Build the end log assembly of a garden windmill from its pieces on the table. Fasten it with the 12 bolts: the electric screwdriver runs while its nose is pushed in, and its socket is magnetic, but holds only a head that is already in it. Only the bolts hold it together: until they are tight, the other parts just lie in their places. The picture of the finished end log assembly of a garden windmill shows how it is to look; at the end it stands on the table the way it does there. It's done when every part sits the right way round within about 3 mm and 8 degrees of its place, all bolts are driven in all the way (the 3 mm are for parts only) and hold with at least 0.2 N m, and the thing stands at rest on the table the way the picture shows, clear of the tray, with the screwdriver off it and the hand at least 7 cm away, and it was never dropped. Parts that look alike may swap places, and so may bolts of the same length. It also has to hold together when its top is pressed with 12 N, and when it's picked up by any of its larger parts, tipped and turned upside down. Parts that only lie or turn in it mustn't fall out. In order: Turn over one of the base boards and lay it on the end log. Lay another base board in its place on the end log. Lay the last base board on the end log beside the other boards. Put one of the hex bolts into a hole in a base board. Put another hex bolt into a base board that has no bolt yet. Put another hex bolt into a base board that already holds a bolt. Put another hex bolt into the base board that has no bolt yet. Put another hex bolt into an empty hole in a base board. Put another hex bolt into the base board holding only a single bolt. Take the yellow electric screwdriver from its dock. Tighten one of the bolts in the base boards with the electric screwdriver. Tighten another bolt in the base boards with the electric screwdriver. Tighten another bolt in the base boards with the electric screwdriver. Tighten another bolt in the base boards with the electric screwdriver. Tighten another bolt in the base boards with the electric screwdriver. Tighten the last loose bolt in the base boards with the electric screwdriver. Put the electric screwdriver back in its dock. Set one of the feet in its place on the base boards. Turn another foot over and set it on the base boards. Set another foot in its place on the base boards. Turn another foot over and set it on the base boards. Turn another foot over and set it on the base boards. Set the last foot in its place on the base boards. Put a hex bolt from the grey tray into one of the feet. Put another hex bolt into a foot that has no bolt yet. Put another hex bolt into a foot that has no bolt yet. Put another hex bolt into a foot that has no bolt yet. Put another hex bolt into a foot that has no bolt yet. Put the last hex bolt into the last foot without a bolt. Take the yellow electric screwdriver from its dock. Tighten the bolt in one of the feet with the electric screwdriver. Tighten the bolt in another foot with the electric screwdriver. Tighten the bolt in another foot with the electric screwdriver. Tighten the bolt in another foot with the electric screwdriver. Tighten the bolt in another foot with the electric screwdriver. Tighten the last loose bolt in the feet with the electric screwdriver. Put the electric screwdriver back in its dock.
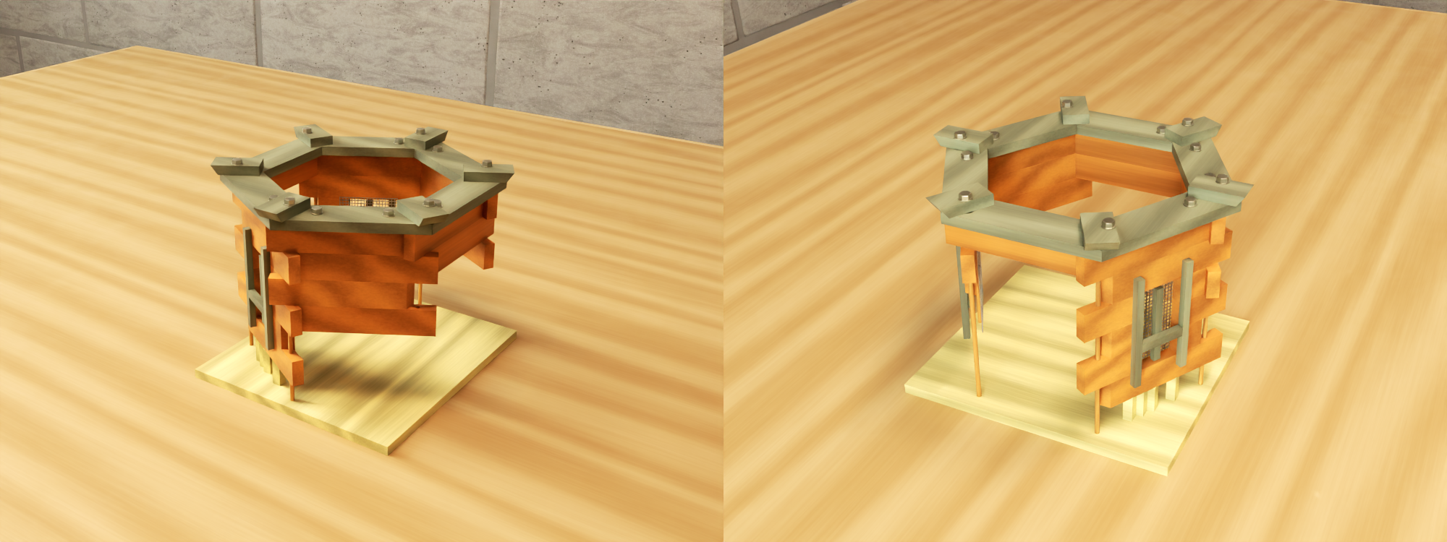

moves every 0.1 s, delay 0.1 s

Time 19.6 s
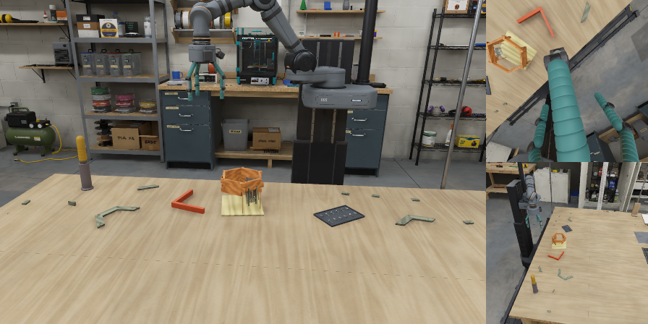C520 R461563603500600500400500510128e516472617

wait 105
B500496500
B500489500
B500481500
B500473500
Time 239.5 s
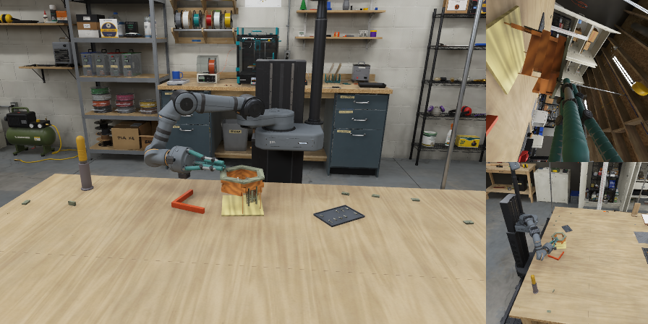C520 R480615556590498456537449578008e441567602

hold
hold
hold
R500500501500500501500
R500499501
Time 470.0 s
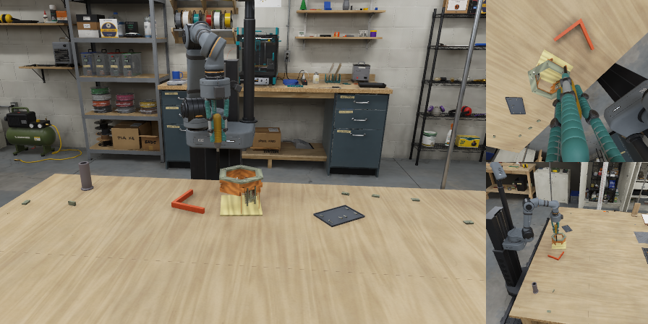C520 R477588556503600500403503524030e455507611

R497493500
R498490501
R500488500
R506487492
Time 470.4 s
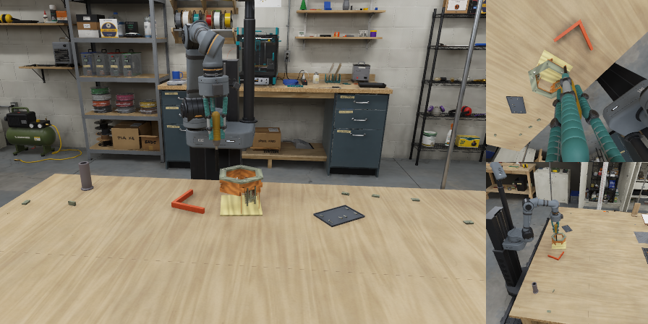C520 R476586556503600500403503524030e454507611

R513487482
R521491471
R525496464
R524498466
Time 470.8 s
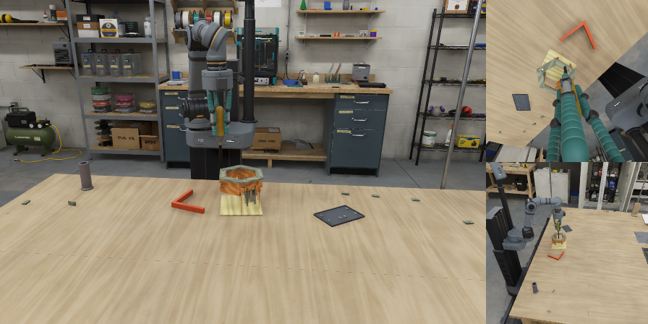C520 R481580549503600500403503524030e459508604

R519498471
R514498479
R510499485
R506499492
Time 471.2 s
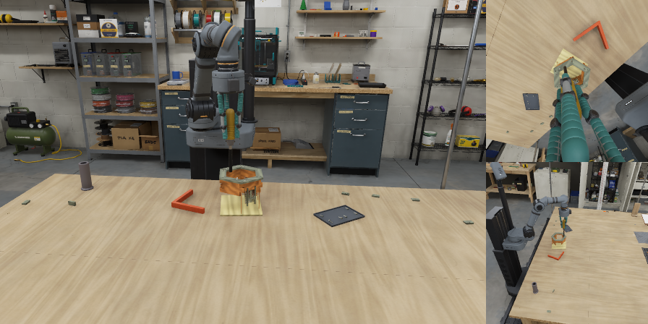C520 R490580536503600501403503524030e467513590

R502499497
hold
hold
hold
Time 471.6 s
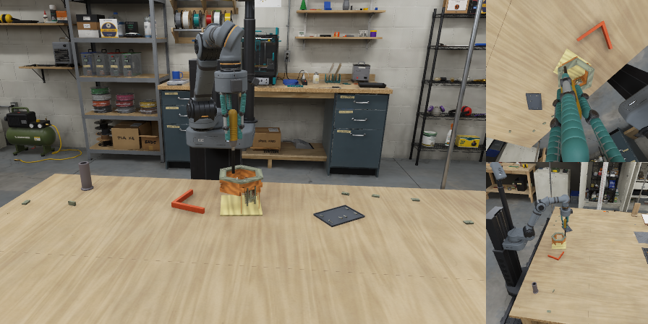C520 R491580534503600500403503524030e469514588

hold
hold
hold
hold
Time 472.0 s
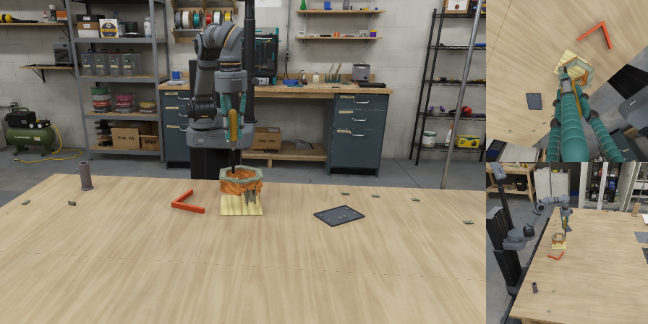C520 R491580534503600500403503524030e469514588

hold
hold
hold
hold
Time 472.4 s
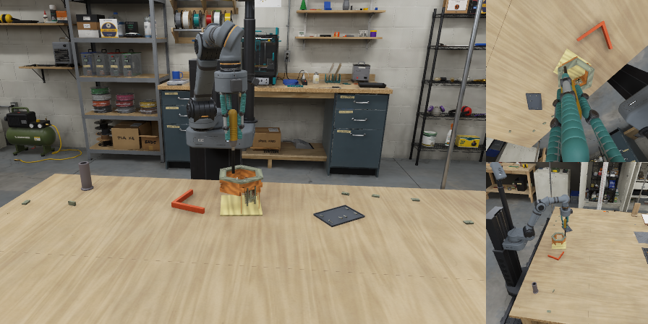C520 R491580534503600500403503524030e469514588

hold
hold
hold
hold
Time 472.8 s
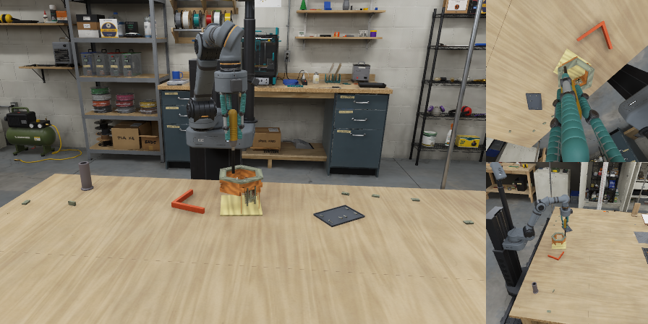C520 R491580534503600500403503524030e469514588

hold
hold
hold
hold
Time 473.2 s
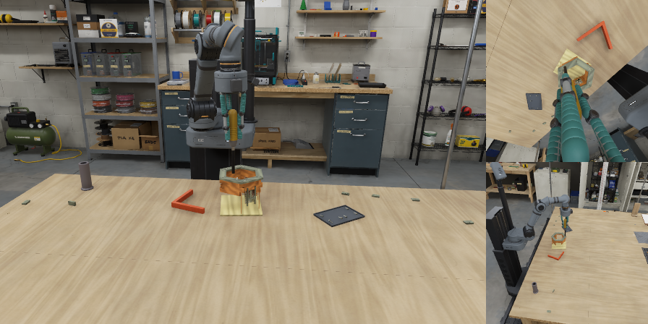C520 R491580534503600500403503524030e469514588

hold
hold
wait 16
R502501501
R504502502
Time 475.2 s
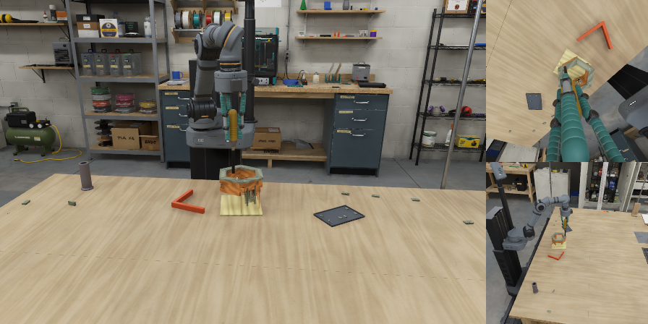C520 R491580534503600500403503524030e469514588

R506503503
R506504503
R505505502
R504505502
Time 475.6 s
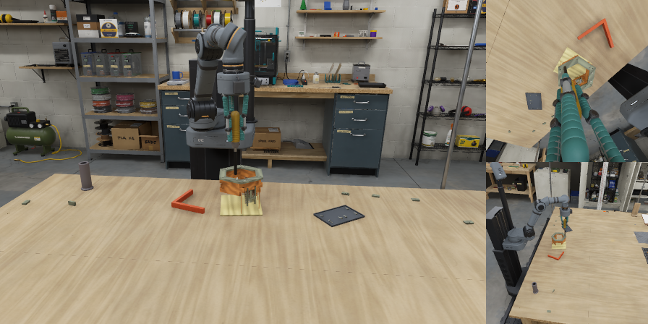C520 R493582534503600500403503524030e470514589

R502504501
R500503501
hold
R500500500
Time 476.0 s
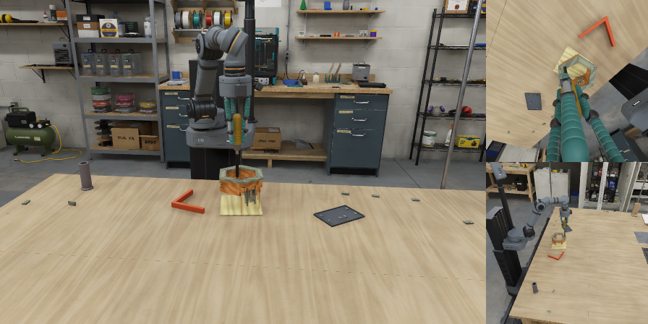C520 R494584535503600500403503524030e470514589

hold
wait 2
R500500501
R500502501
hold
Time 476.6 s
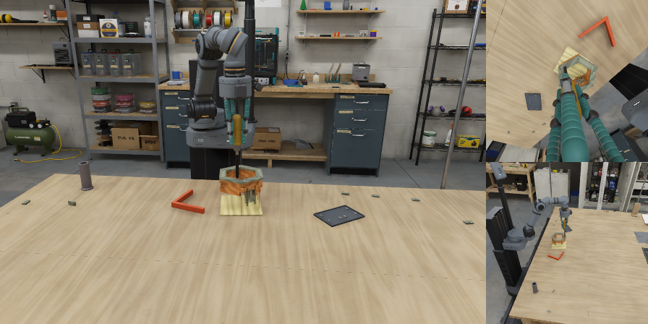C520 R495584535503600500403503524030e470514589

R499501500
hold
R500501501
hold
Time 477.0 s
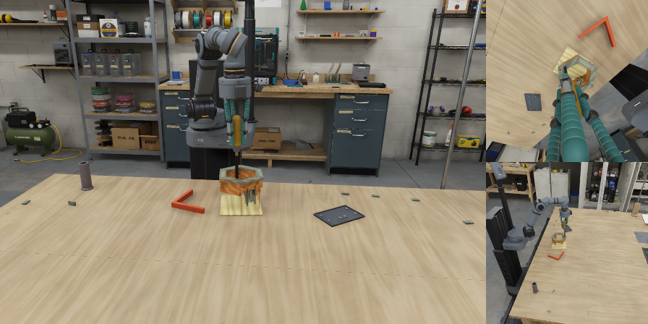C520 R494585535503600500403503524030e470514590

hold
hold
hold
hold
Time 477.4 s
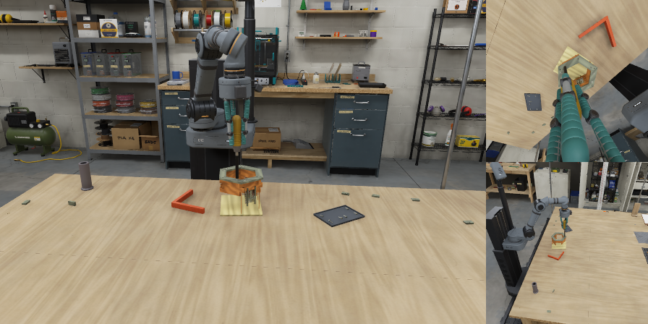C520 R494585535503600499403503524030e469514590

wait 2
R500502500
R500503500
R500504500
R500504500
R500504500
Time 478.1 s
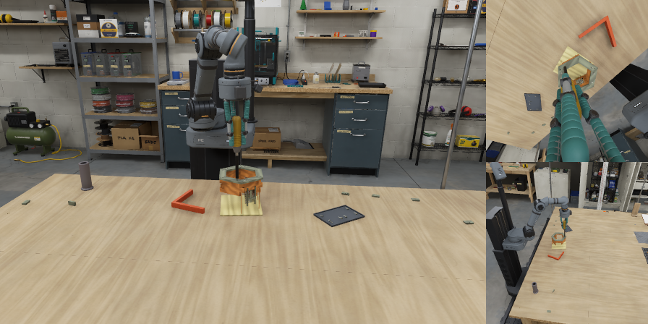C520 R494586535503600499403503524030e469514590

R500504500
R500504499
R500504499
R500504499
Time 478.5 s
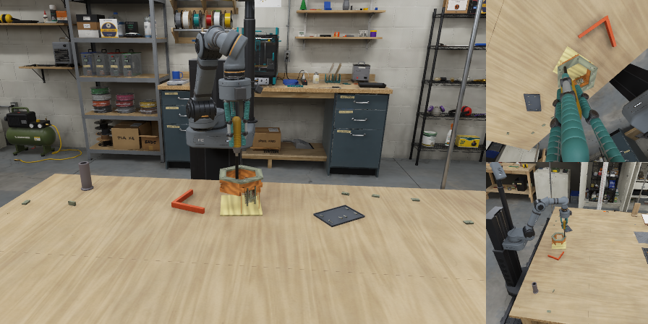C520 R494586535503600500403503524030e469514590

R500504499
R500505499
hold
hold
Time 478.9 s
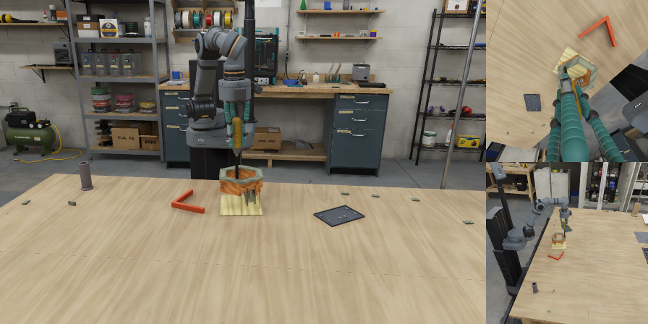C520 R494587535503600500403503524030e469514590

R500504499
R500505499
hold
hold
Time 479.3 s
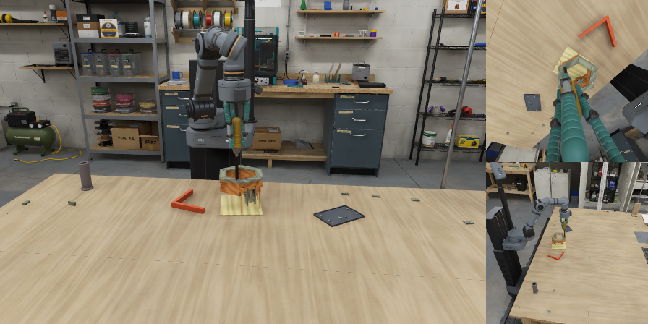C520 R494587535503600500403503524030e469514590

hold
hold
hold
hold
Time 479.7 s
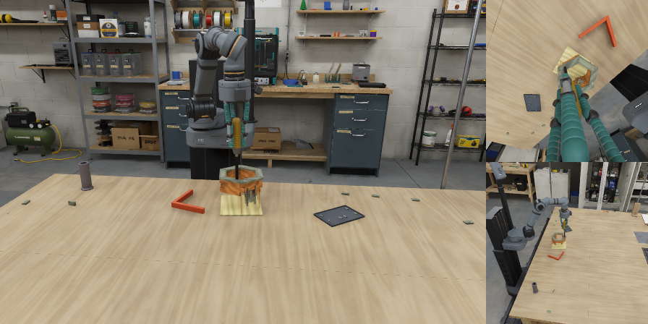C520 R494587535503600500403503524030e469514590

R500504499
R500506499
R500507499
R500508499
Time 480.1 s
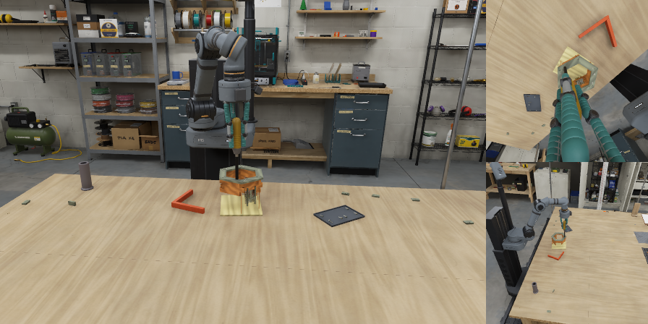C520 R494587535503600500403503524030e469514590

hold
hold
R500509499
hold
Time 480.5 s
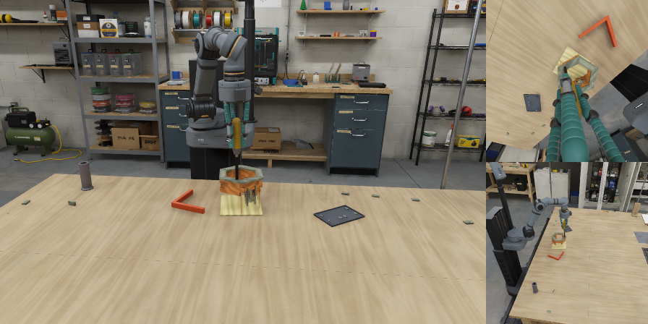C520 R494587535503600499403503524030e469514590

hold
hold
hold
hold
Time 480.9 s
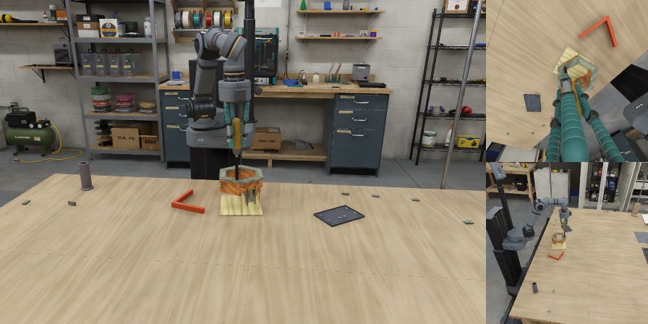C520 R494587536503600499403503524030e469514590

hold
hold
R500509499
hold
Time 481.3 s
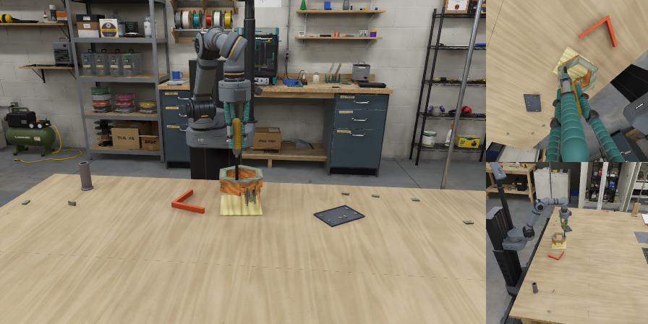C520 R494588536503600499403503524030e469514590

hold
hold
hold
hold
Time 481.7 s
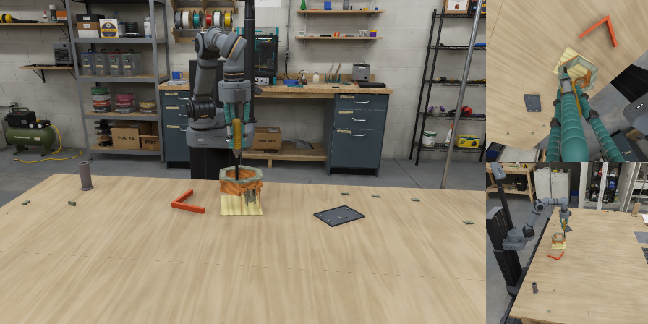C520 R494588536503600499403503524030e469514590

hold
R500509498
hold
hold
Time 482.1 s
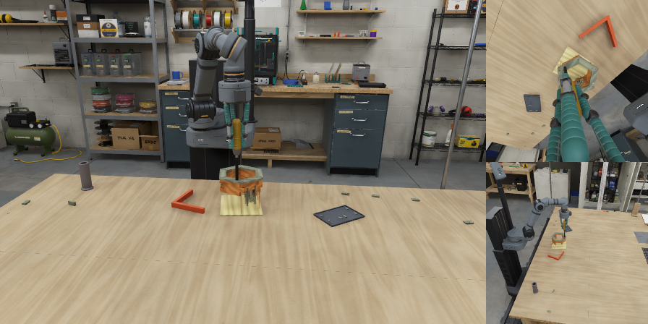C520 R494588536503600499403503524030e469514590

hold
hold
hold
hold
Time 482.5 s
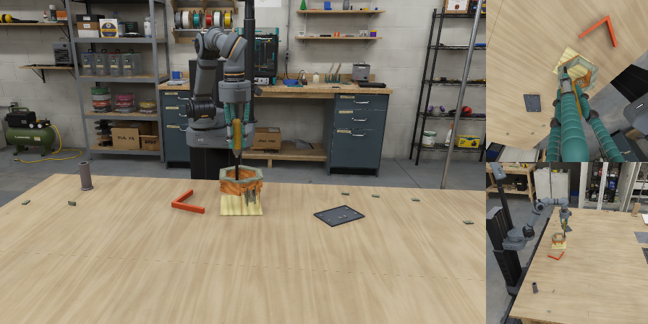C520 R494588535503600499403503524030e469514590

hold
R500508499
R500504499
R500500500
R496499504497500497500
R492501510492500493500
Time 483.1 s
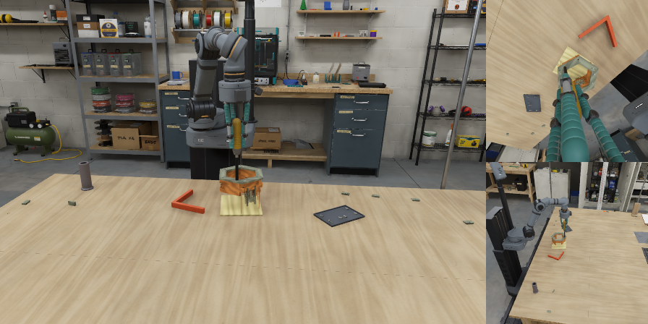C520 R494587535503600500403503524030e469514590

R488501513489500490500
R487503514489500490500
R488505512490500492500
R489505511491500493500
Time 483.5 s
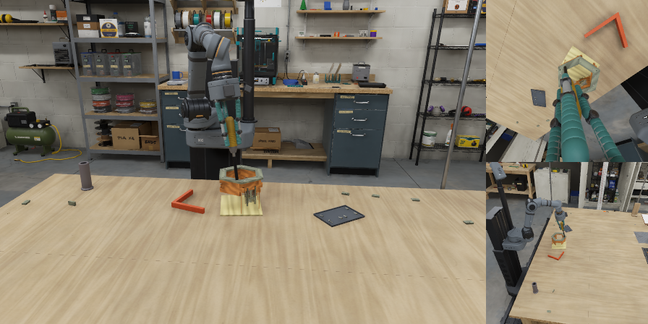C520 R490588541517597483405520523030e456508607

R490505510492500493500
R491505509493500494500
R494503506496500497500
R497499503
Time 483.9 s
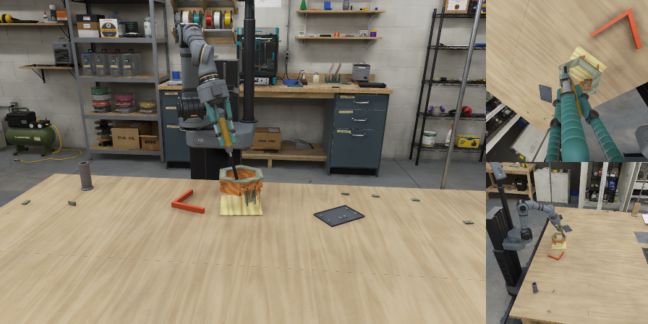C520 R486589545529591469408536519030e446506622

R498497502500500501500
R498495503498500499500
R497487505501500501500
R497479504506500505500
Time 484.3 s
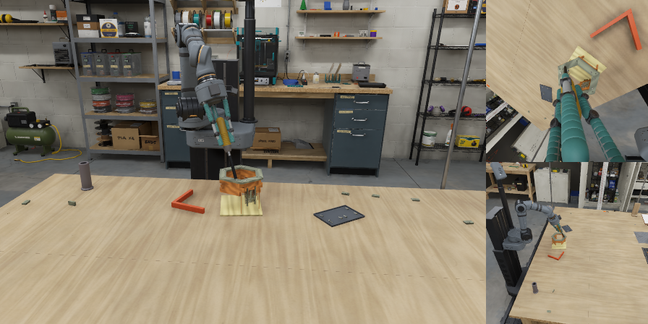C520 R484589547529590467409536518030e445506625

R496481505511500509500
R494488508513500511500
R492492510513500511500
R491495509512500510500
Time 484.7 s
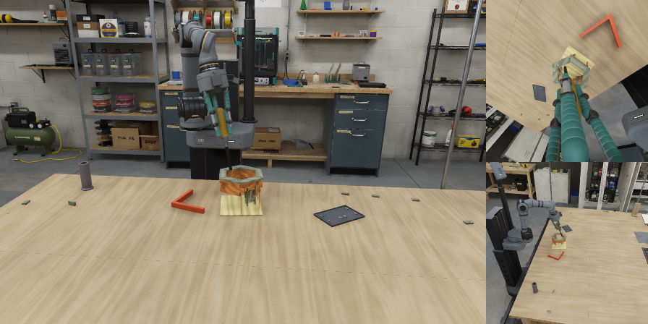C520 R482581550519596480405523522030e448506620

R493497507511500509500
R495499506509500508500
R496500505506500506500
R497502504504500504500
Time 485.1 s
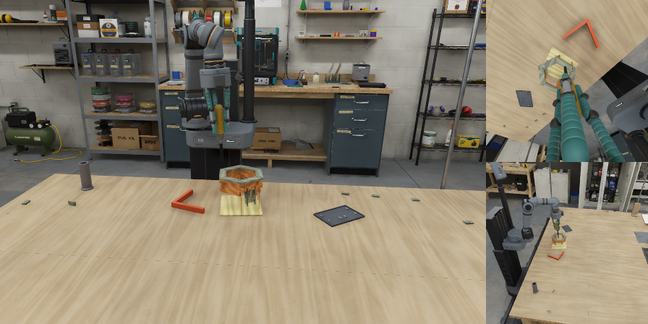C520 R479580553506600496403507524030e454507611

R498501503
hold
hold
hold
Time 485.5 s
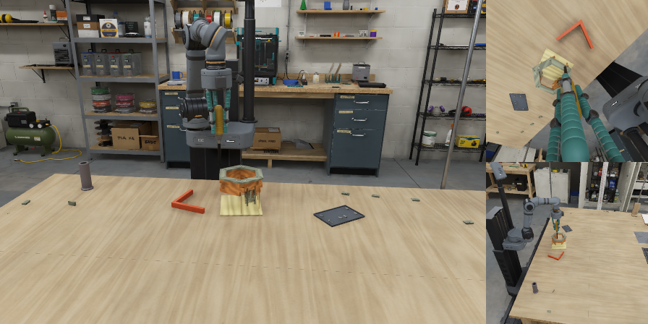C520 R479580554503600500403503524030e455507609

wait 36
R501500500
R502501501
R504503502
R505504503
R505504503500501500500
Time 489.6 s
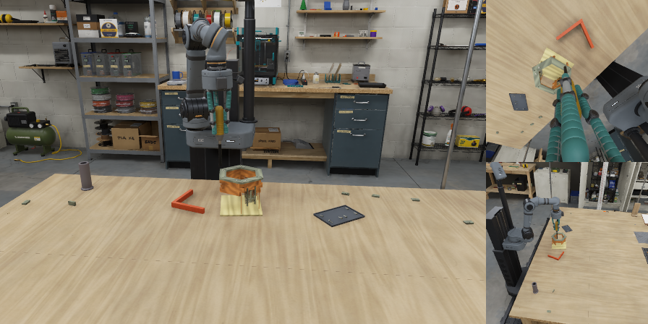C520 R480581555503600500403503524030e455507609

R504504502
R502504502
R501503501
R500502501
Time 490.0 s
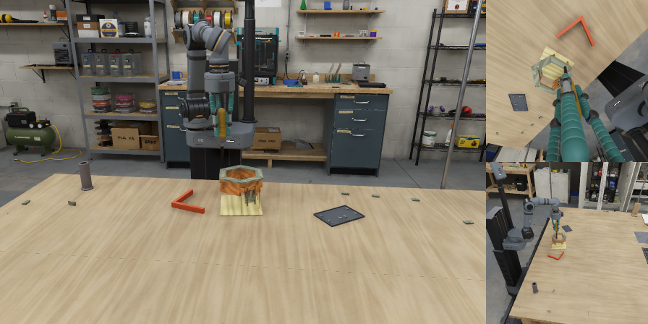C520 R481584556503600500403502525030e456507610

hold
R500500500
hold
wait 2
R500500500
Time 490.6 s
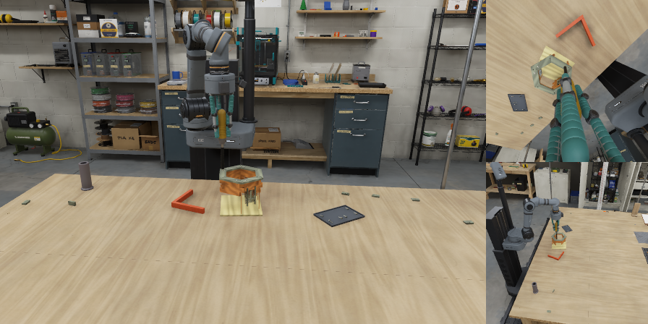C520 R481584556503600500403503525030e456507610

R500501500
R500501500
R500501500
hold
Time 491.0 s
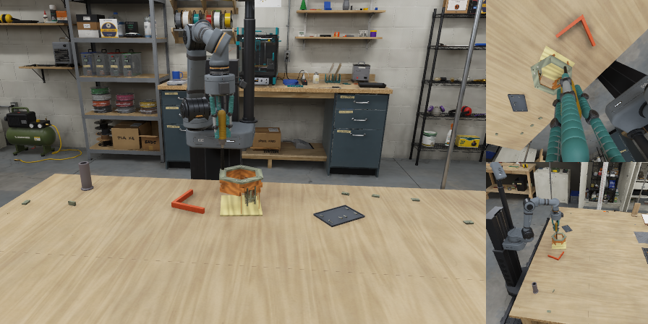C520 R481585556503600500403503525030e456507610

R500500501499500501500
hold
R500499501
hold
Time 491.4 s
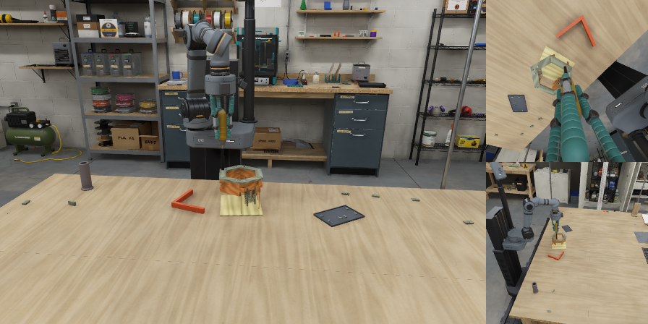C520 R482585556502600499403502525030e456507610

hold
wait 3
R499501500
R499504500
R500505500
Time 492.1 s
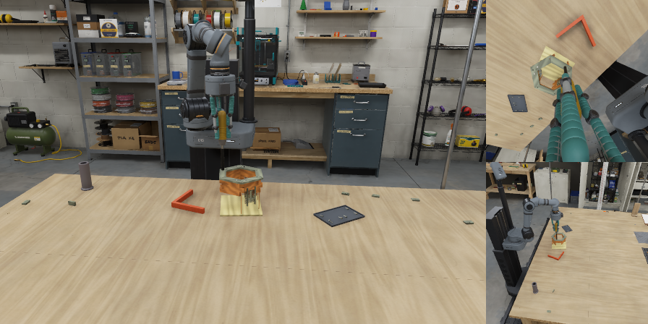C520 R481586556502600499403503525030e456507610

R500505500
hold
hold
R499504500
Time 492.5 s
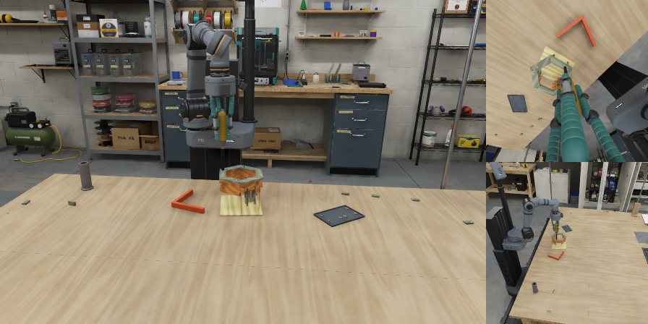C520 R481586556502600499403503525030e456507610

hold
hold
R500504500
hold
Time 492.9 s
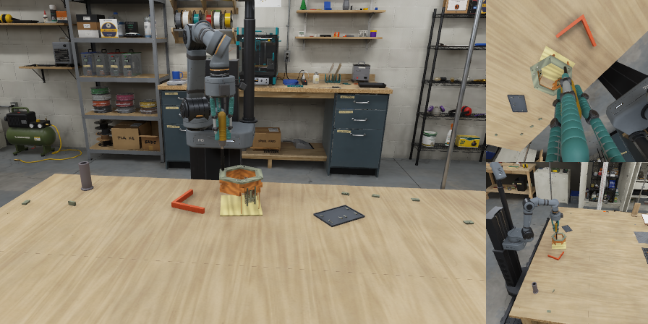C520 R481587556503600499403503525030e456507610

R500505500
hold
hold
hold
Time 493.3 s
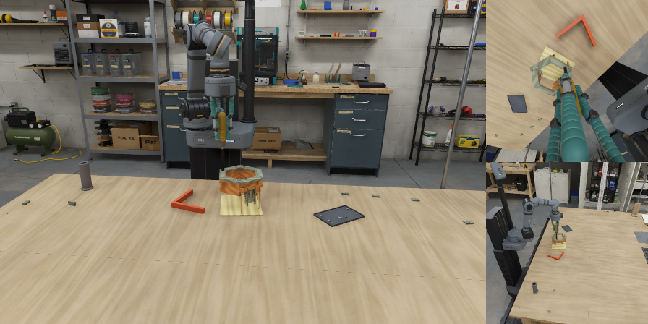C520 R481587556502600499403503525030e456507610

hold
hold
hold
hold
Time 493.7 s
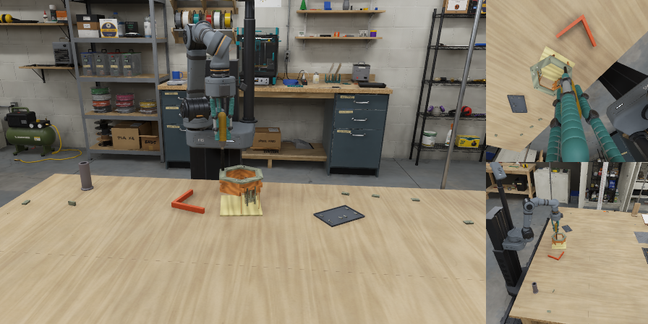C520 R481587556502600499403503525030e456507610

hold
hold
R499505500
R499507500
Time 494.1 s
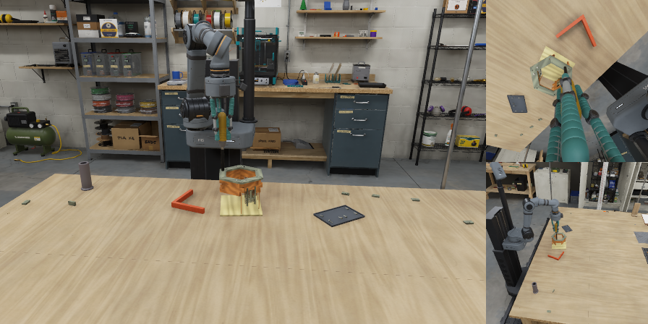C520 R481587556502600499403503525030e456507610

hold
R500507499
R500507499
hold
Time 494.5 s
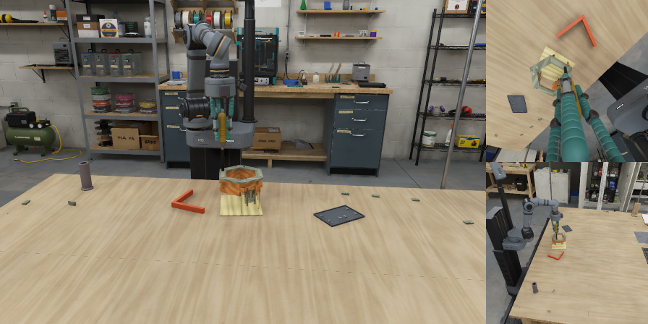C520 R481587556502600499403503525030e456507610

R499508500
hold
hold
hold
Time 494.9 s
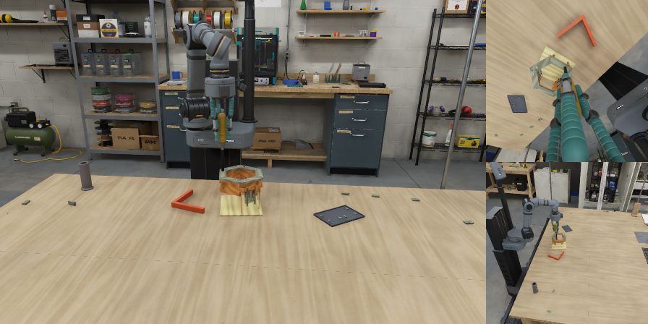C520 R481588556503600499403503525030e456507610

hold
hold
hold
R500508499
